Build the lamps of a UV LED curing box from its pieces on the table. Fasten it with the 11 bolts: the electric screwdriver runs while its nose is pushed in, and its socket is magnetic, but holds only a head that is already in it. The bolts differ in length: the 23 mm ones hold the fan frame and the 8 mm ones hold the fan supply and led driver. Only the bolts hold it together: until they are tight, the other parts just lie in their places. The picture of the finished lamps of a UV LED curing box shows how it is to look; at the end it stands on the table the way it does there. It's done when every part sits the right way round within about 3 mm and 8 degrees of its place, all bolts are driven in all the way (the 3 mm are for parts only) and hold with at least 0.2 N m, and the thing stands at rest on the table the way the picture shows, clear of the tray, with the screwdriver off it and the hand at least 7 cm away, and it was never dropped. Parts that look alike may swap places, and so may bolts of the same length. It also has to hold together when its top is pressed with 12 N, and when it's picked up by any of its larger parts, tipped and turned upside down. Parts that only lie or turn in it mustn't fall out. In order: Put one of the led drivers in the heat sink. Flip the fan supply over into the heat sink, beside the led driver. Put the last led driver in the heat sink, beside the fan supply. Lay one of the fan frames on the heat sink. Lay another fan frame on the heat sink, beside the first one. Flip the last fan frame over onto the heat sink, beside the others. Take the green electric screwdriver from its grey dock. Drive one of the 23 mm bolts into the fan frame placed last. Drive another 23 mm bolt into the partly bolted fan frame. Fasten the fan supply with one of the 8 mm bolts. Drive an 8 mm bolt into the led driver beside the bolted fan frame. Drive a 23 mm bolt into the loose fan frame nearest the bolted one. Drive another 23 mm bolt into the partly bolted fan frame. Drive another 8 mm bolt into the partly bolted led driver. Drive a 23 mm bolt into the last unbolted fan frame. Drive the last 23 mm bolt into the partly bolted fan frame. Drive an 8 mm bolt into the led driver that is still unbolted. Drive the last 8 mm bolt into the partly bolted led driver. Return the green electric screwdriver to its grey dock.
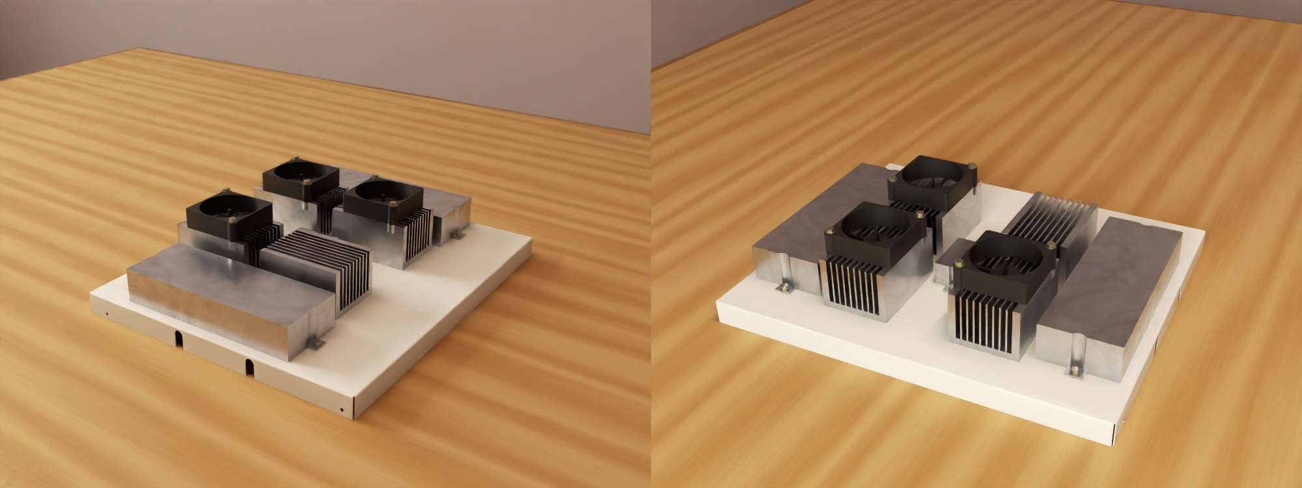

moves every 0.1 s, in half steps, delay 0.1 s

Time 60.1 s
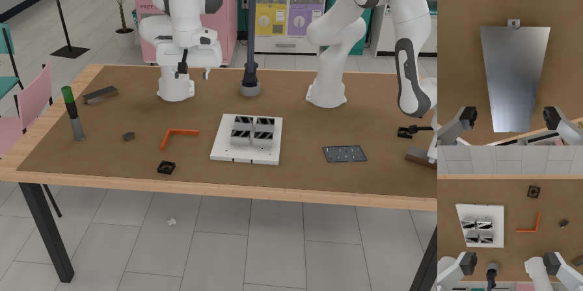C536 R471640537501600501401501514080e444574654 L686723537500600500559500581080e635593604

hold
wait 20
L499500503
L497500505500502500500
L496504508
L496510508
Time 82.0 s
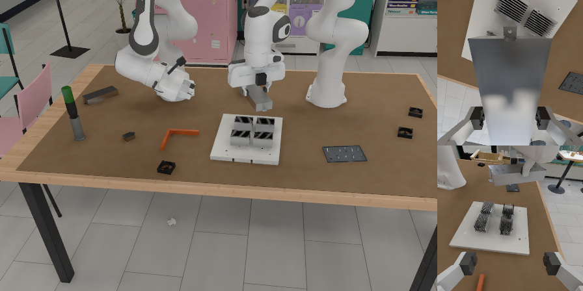C536 R467674578590543488491490401080e436570670 L525672566500600499595500531059e602571645

R422544493488488537500 L493534483499464503500
R425544496488488537500 L493532483499464503500
R427544500488488537500 L490530482500464500500
R427546502490488536500 L490532480500462500500
R426548504490486536500 L490534480500462500500
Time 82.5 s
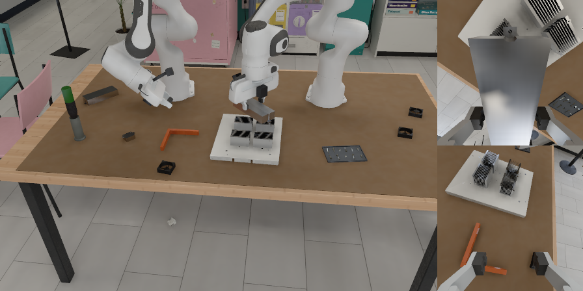C536 R447685577573567490507478403056e434571667 L523682562500600499578501562059e598574636

R425550507492486536500 L490536480500464500500
R425548509492484536500 L490534482500464500500
R428544510492484536500 L493534483501462502500
R426544512495482537500 L492534481501462502500
R428544516497482537500 L492536481500464500500
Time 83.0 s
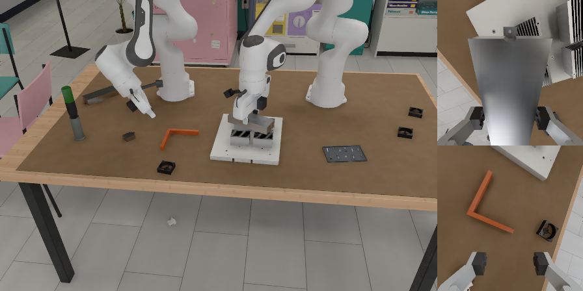C536 R427697579550586493528477407056e433572662 L521692557499600500551501586059e593578628

R432544517496482535500 L492536481500464500500
R434544518496482535500 L490536482500464500500e464522486
R433544521499480536500 L491538484500466500500e442522508
R432544523501480535500 L490534486498470501500e434522523
R434542525500482534500 L495528489498476501500e443520520
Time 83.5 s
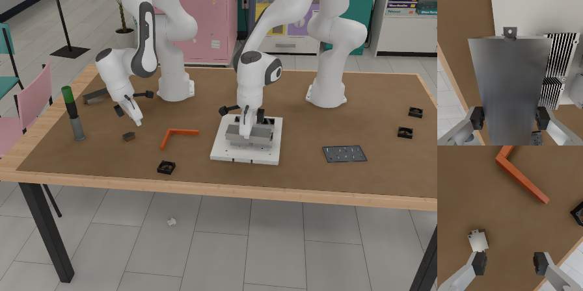C536 R409709584523597498550487414056e431574657 L519704552499600501520500598059e584584623

R443546524501484531500 L496522493497484499500
R456550520502486527500 L499516496e475512506
R471552513502488518500 L500510500
R485550507501494510500
R494542502
